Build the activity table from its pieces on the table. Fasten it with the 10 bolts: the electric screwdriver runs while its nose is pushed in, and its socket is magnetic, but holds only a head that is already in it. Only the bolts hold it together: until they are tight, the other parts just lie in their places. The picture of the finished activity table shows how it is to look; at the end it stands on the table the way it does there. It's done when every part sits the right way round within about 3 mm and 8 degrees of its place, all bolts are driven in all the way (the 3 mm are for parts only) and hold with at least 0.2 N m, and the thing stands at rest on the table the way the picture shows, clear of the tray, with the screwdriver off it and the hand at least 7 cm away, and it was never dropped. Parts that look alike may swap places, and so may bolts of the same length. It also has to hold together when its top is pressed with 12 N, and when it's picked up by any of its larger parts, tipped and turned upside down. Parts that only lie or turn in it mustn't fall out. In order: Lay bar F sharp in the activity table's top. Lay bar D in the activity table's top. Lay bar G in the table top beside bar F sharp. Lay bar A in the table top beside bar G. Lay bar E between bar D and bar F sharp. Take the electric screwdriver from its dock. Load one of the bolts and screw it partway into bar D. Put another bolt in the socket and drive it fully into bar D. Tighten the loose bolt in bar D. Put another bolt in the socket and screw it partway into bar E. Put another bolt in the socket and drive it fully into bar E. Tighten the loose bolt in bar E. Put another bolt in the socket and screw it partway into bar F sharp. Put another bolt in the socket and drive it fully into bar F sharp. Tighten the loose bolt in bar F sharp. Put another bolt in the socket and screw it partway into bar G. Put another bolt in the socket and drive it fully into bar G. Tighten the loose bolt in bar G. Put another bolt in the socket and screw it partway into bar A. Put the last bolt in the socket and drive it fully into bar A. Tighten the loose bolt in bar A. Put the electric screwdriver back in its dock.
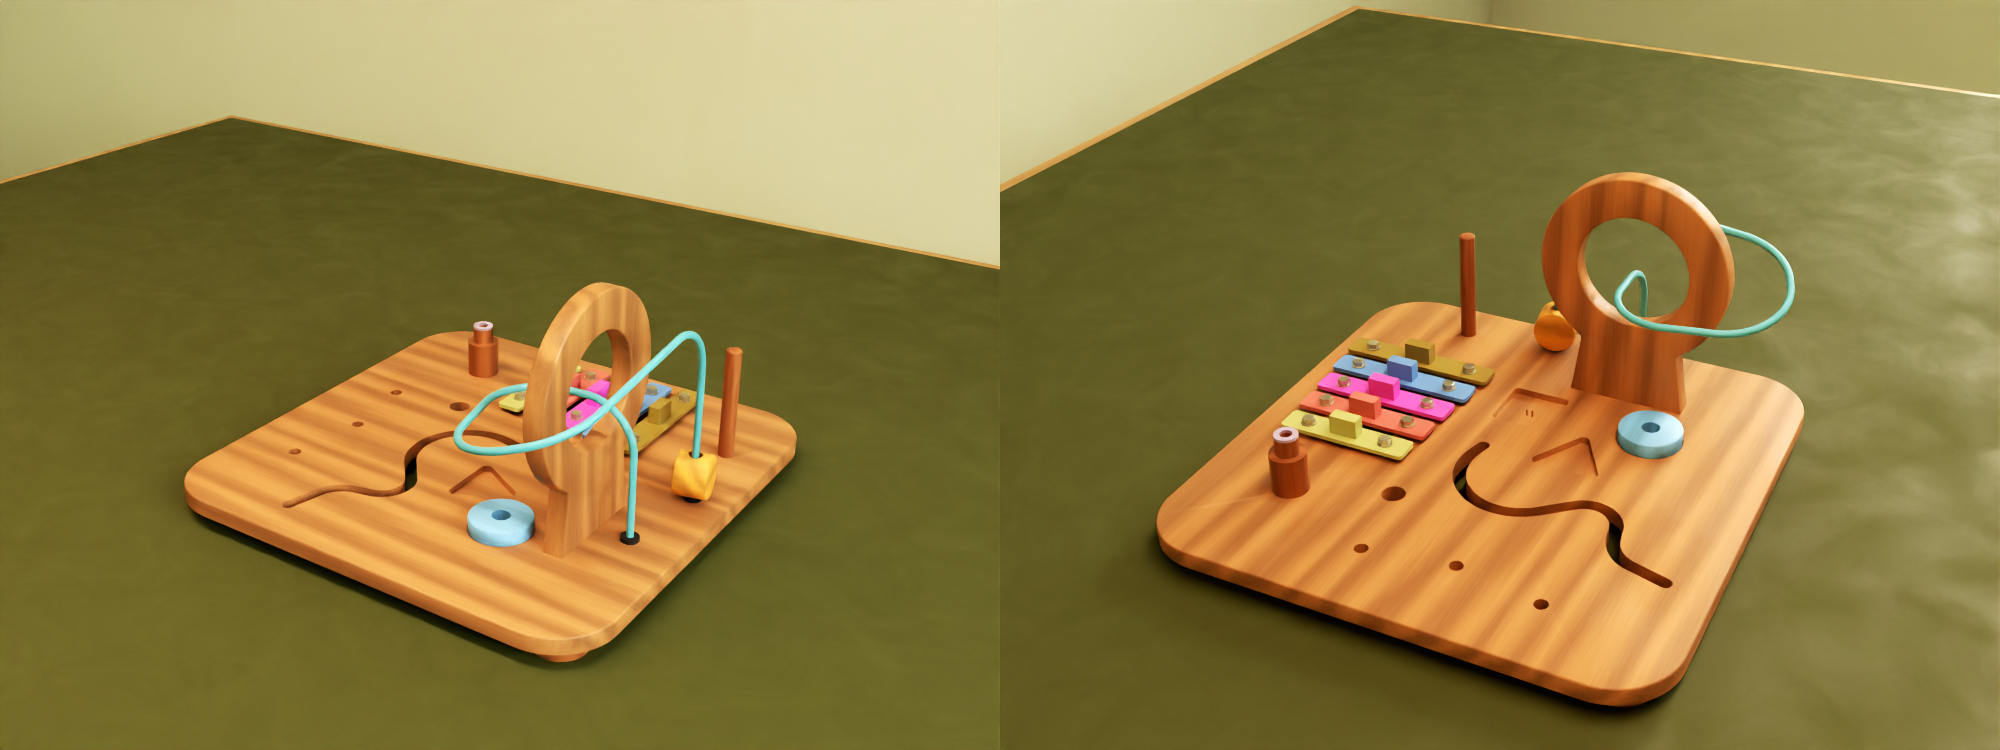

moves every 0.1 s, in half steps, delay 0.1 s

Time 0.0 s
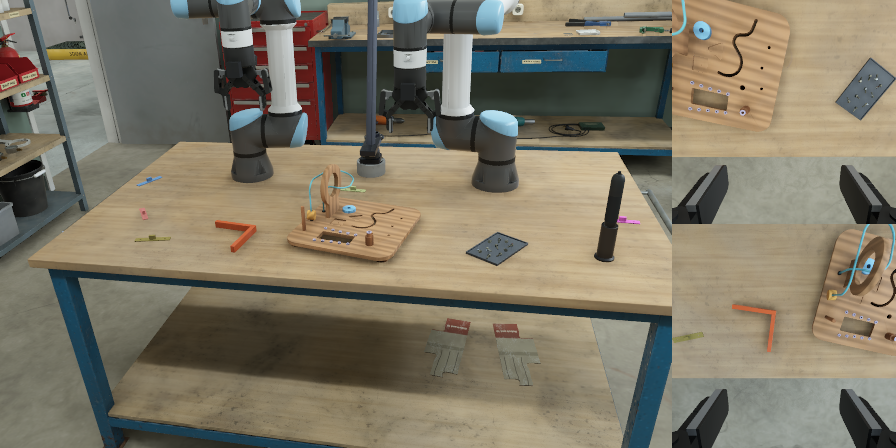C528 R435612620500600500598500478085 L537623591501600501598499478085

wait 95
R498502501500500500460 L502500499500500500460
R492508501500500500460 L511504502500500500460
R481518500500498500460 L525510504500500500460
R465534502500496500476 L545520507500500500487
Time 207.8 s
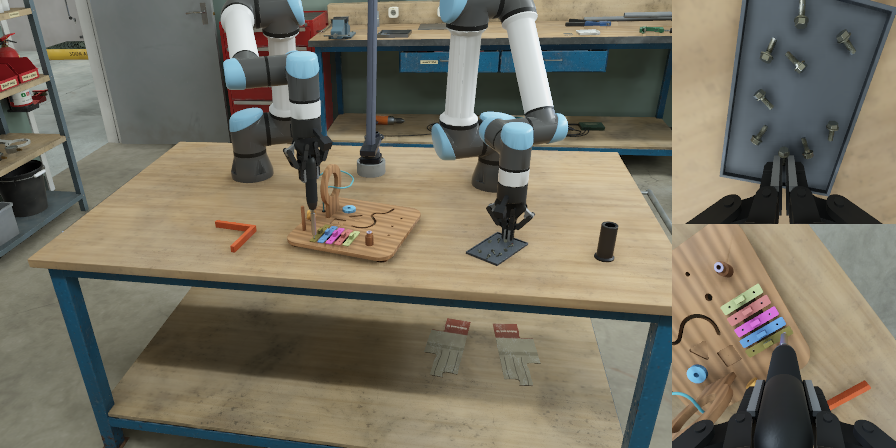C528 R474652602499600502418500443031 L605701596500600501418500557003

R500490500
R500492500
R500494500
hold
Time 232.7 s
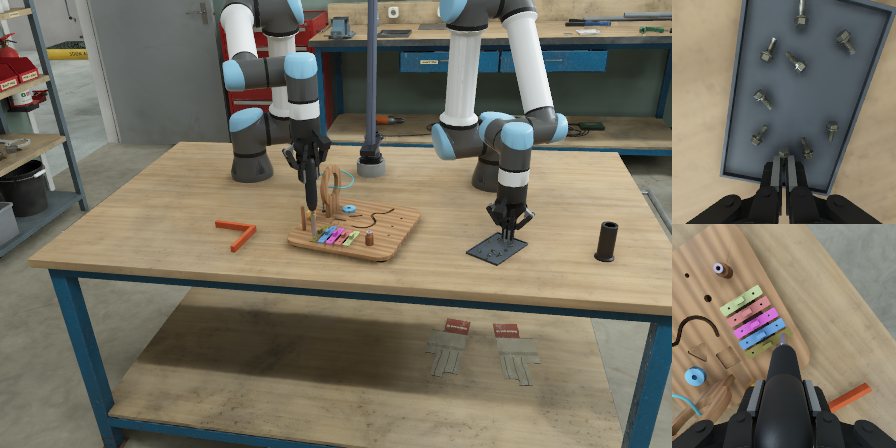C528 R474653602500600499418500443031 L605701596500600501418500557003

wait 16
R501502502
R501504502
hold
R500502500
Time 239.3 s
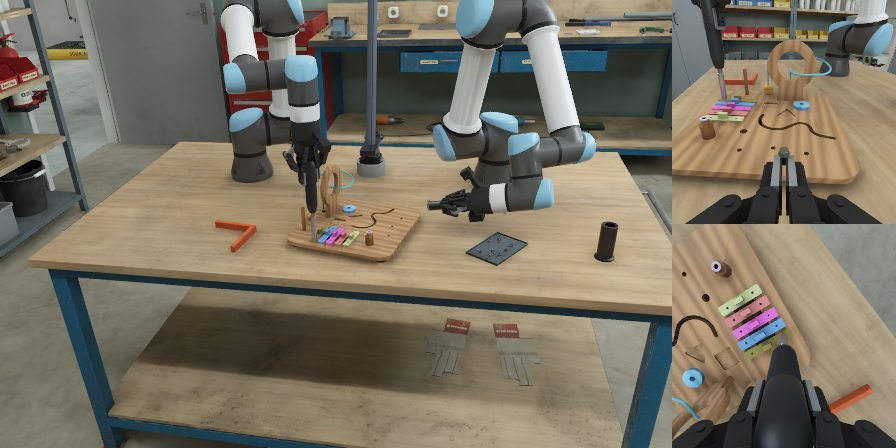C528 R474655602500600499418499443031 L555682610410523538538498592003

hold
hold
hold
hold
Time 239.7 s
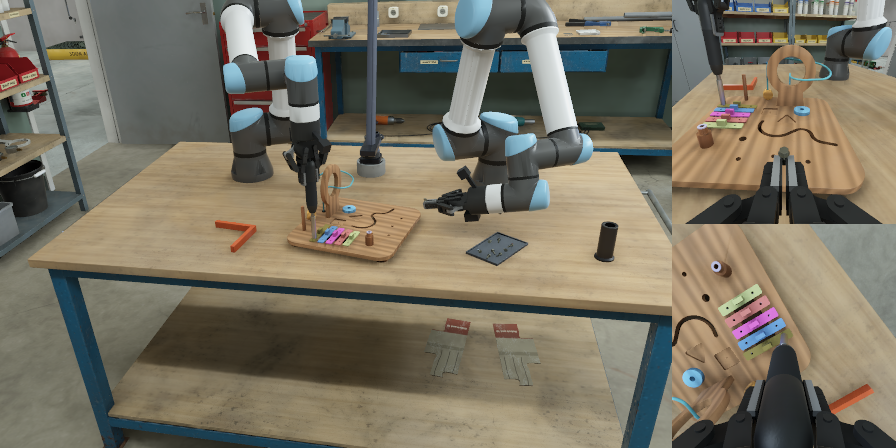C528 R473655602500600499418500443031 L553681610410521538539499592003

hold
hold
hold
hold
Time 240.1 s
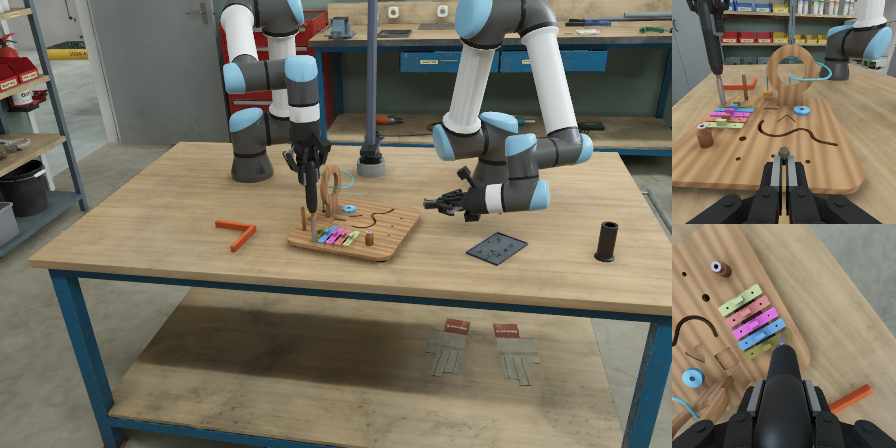C528 R473655602500600499418500443031 L553681610410521538539499592003

hold
hold
hold
hold
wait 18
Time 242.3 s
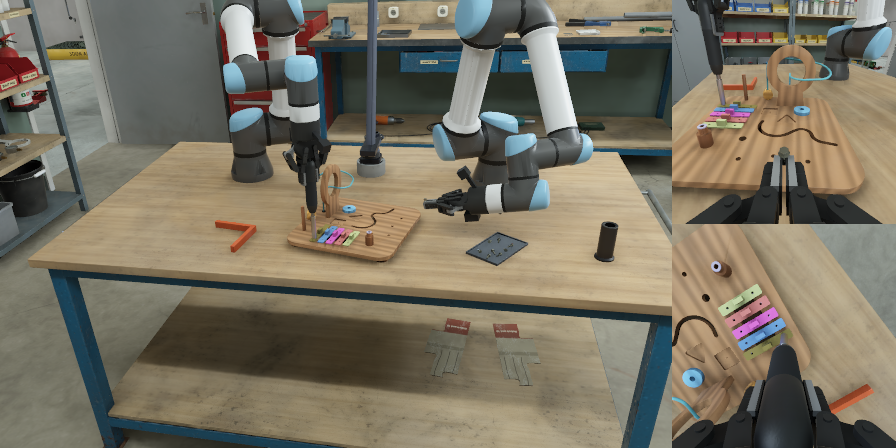C528 R473655602500600499418500443031 L553681610410521538539499592003

hold
hold
hold
hold
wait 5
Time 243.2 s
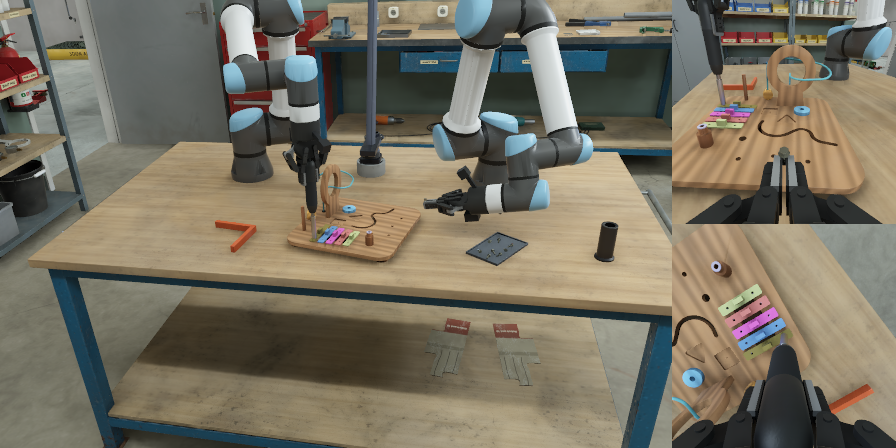C528 R473655602500600499418500443031 L553681610410521538539499592003

hold
hold
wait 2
R500494500
R500488500
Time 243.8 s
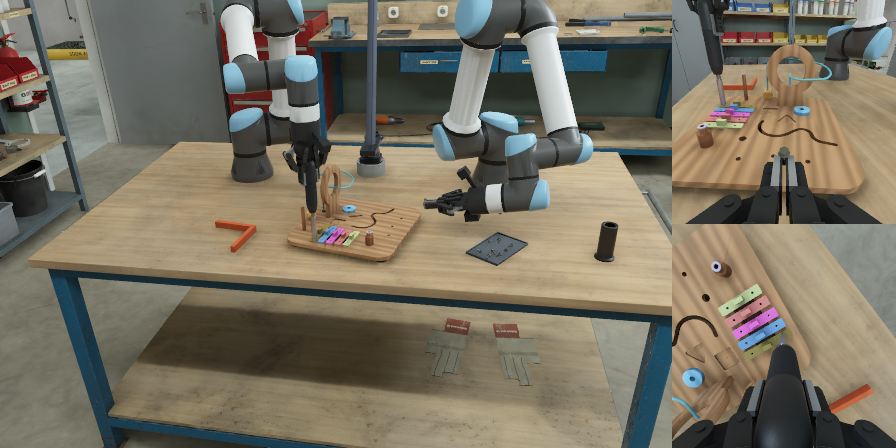C528 R473655602500600499418500443031 L553681610410521538539499592003

R504476501500498500500
R509468501500494500500
R525468504500484500500
R544476505500474500500
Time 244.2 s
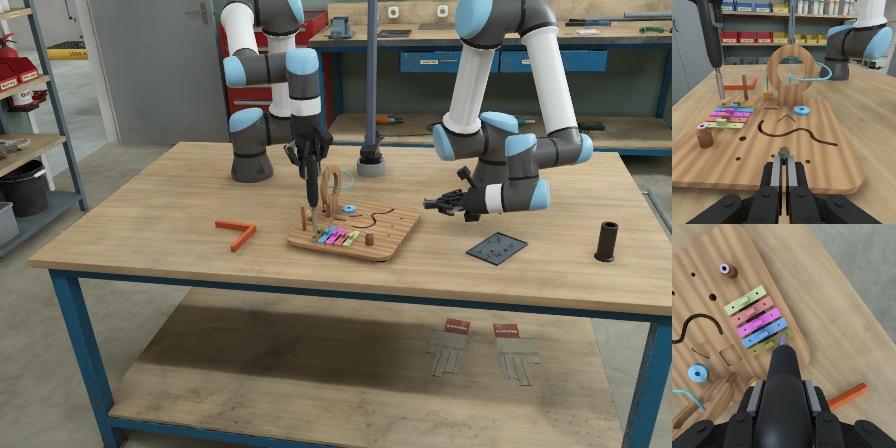C528 R475650603500600499420499440031 L553681610410521538539499592003

R566478506500460500500
R582476509500448500500
R593472509500442500500
R594474508500442500500
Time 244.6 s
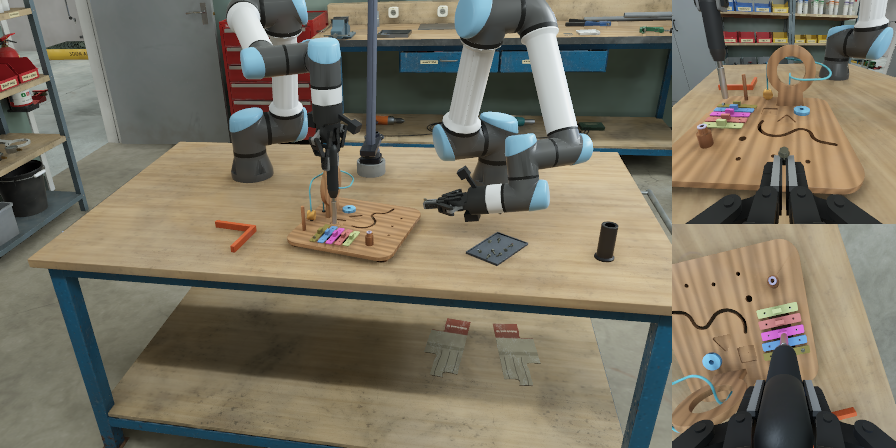C528 R490645604500600499444499417031 L553681610410521538539499592003

R595474510499442498500
R600474511501440497500
R600472511501440497500
R597472510500442500500
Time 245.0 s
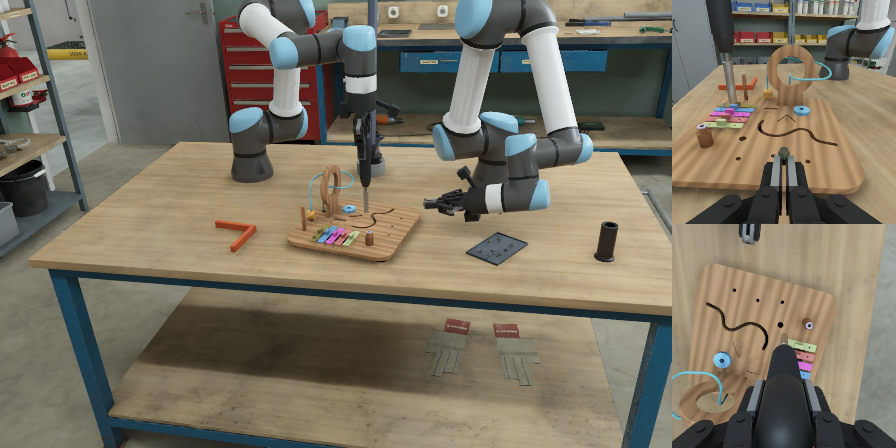C528 R512639606500600500485500401031 L553681610410521538539499592003

R597470510499440498500
R595474510502442499500
R587476511502446499500
R576478511499452498500
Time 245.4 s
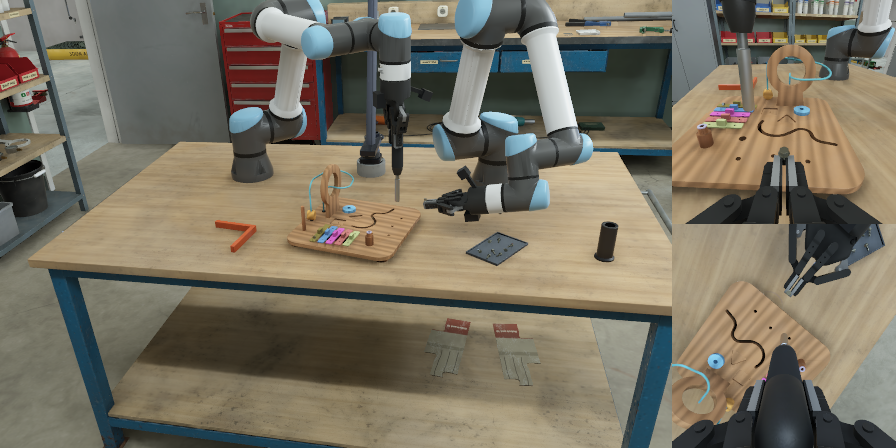C528 R533634609500600500530500405031 L553681610410521538539499592003

R562482507499462498500
R549488506499470498500
R537494503502476499500
R528496501500484500500
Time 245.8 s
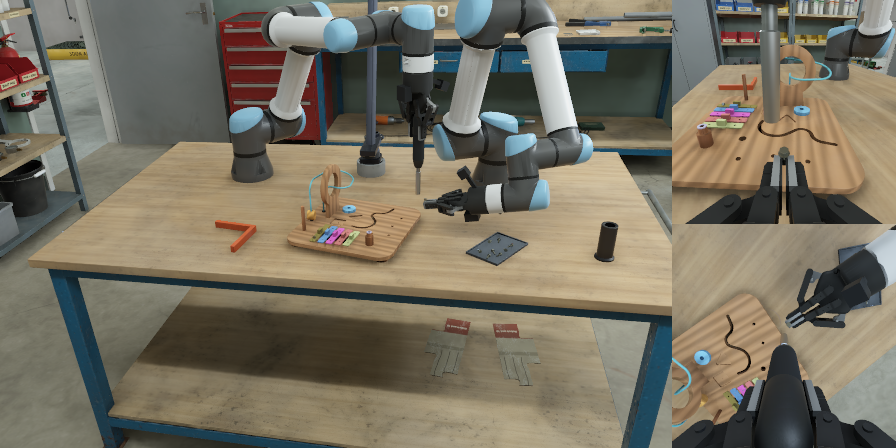C528 R547630610500600500557500418031 L553681610410521538539499592003

R517504500500490500500
R511506502499494498500
R505506502499496498500
hold
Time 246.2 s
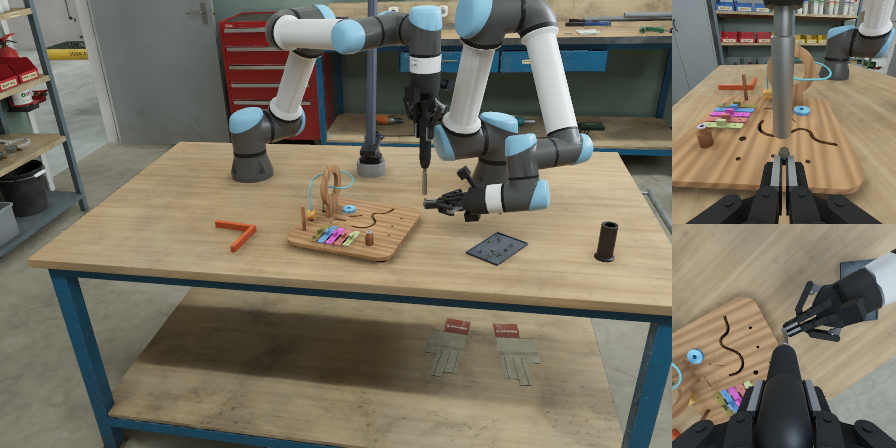C528 R549632611501600500561500421031 L553681610410521538539499592003

hold
hold
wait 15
R500504500
R501512502
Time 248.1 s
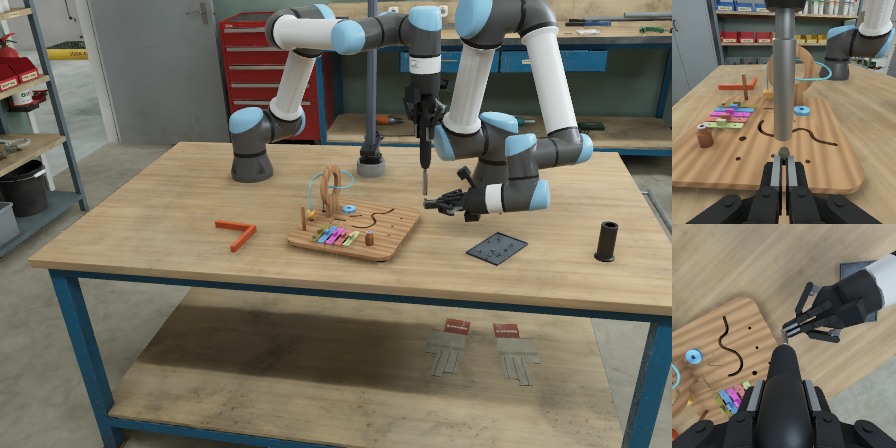C528 R549632611501600500561499421031 L553681610410521538539499592003

R501514502
R500510500 L500498500
R499504498
R500502500
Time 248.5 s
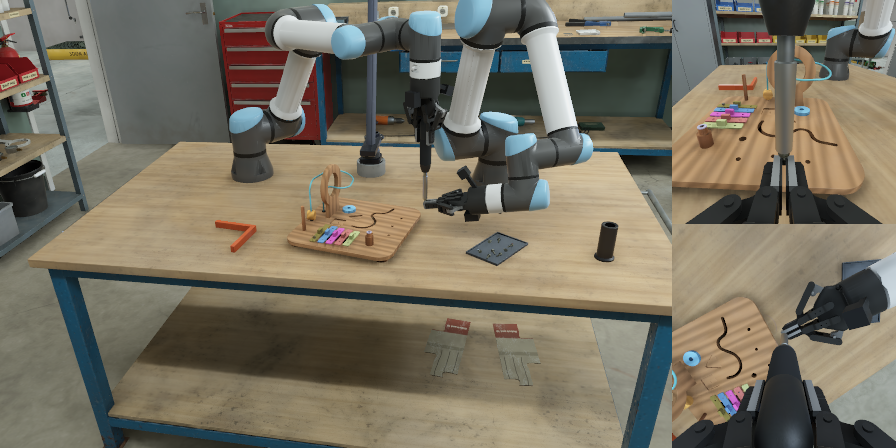C528 R549634611501600500561499421031 L553681610410521538539499592003

R500504500
R500504500
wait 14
R498502501
hold
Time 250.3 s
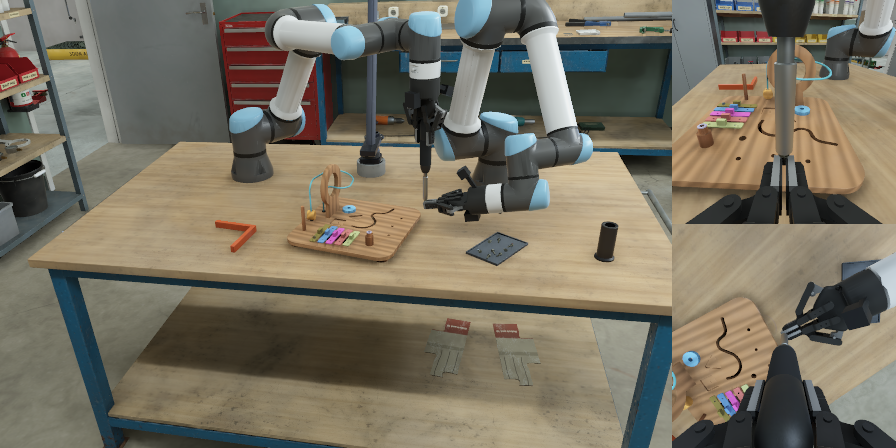C528 R549635611501600500561499421031 L553681610410522538539499592003

R498502501
hold
hold
R500504500501510502500
R503504501501526502500
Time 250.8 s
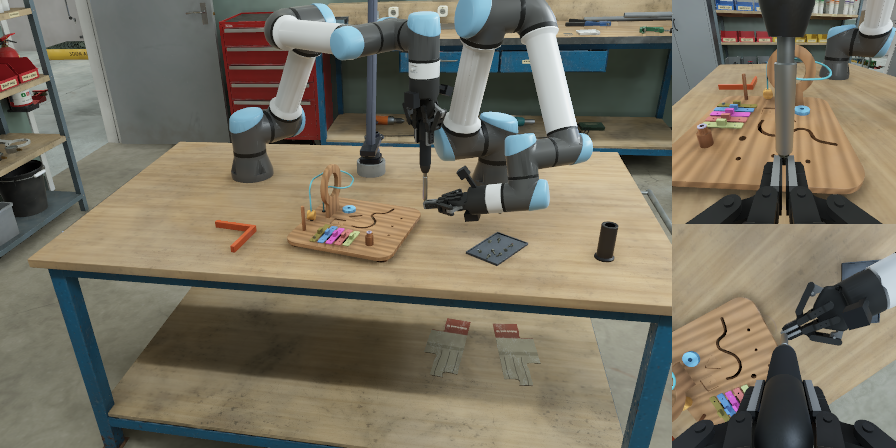C528 R549635611501600500561499420031 L553681610410522538539499592003

R501502502501536502500
R501502502500540500500 L500498500
R498502501500540500500
R500502500500538500500
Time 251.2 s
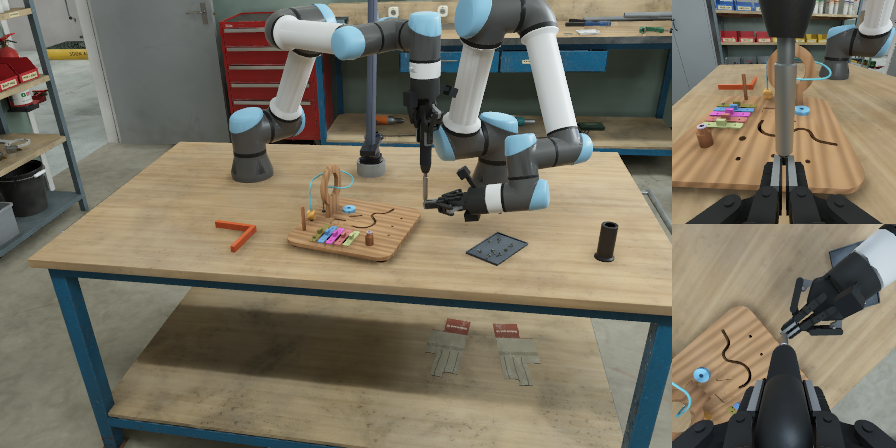C528 R549635611501600500541499409031 L553681610410521538539499592003

R500498500500538500500
R501500502500540500500
R501500502500540500500
R501498502500538500500
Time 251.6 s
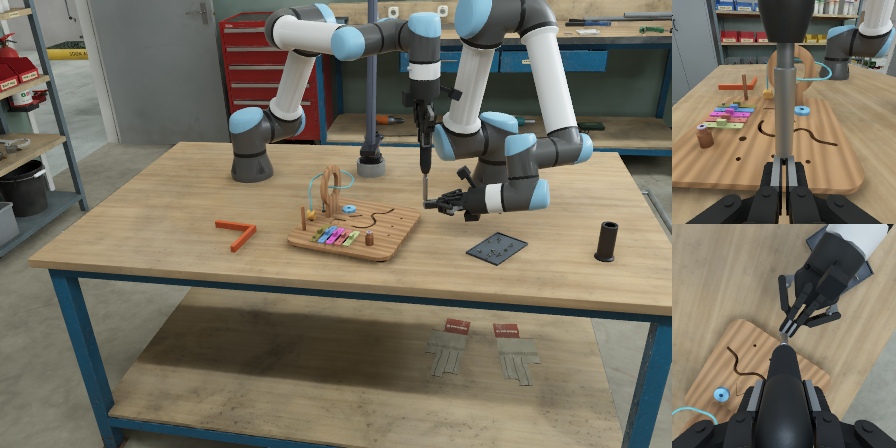C528 R549635611501600500508500400031 L553681610410521538539499592003

R498498501500538500500
R498500501500540500500
R500500500500540500500
R501500502500538500500
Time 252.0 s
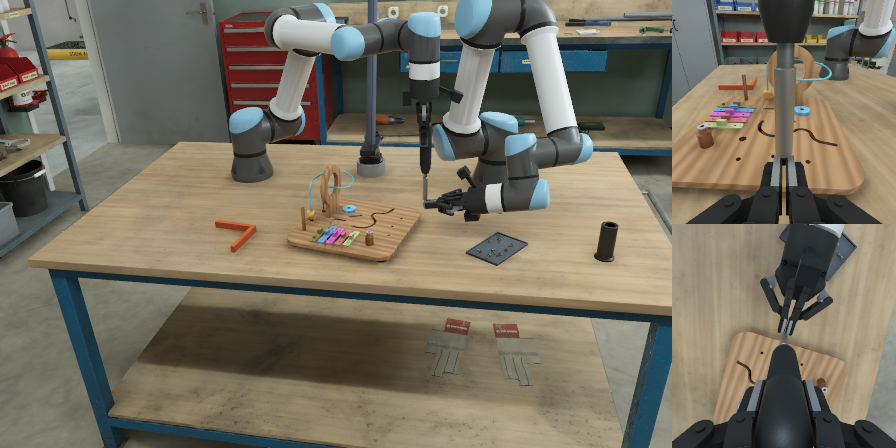C528 R549635612501600500479500402031 L553681610410521538539499592003

R501500502500538500500
R501498502500538500500
R500500500500528500500
R500502500500514500500
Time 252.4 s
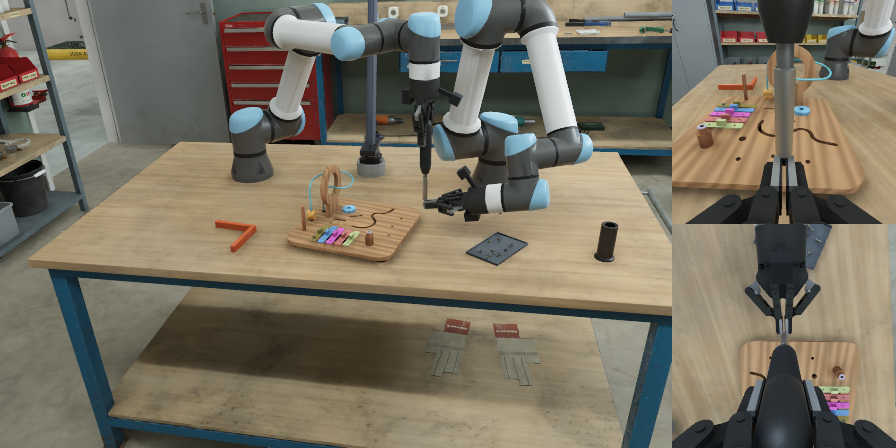C528 R549635612501600500455501411031 L553681610410521538539499592003

R500502500498498501500
R500502500498488501500
R499502498500488500500
R499502498500494500500
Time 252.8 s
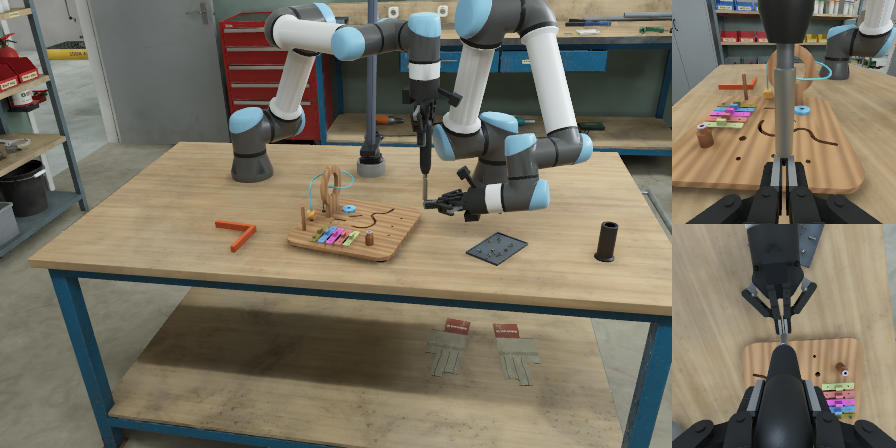C528 R549635612501600500453500412031 L553681610410521538539499592003

hold
hold
hold
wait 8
L500500500500500500514
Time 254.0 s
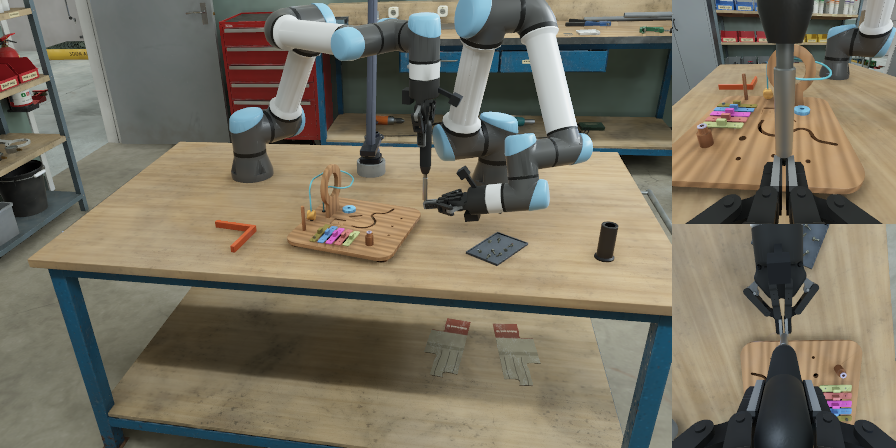C528 R549635612501600500456501410031 L553682610410522538539499592003

L500500500500500500506
hold
hold
hold
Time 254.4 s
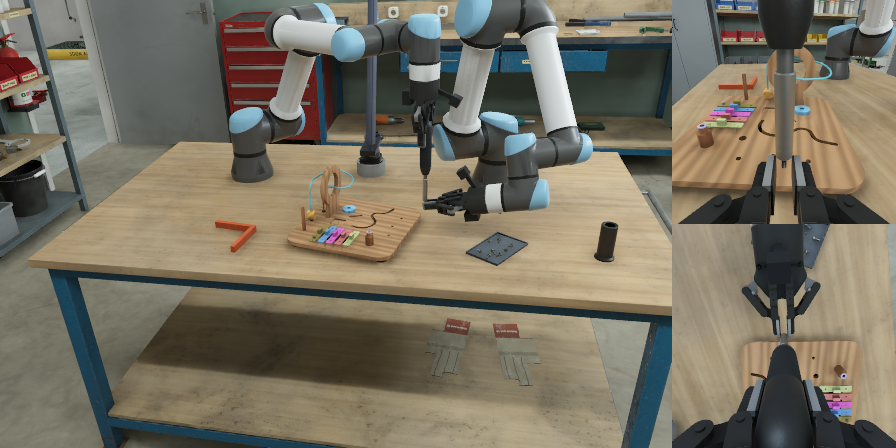C528 R549636612501600500456500410031 L553681610410522538539499592012

R500498500
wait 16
R500496500 L502500499
R500486500 L509498497
R498476501 L520498491498500501500
R490472502500502500500 L535502485493502498500
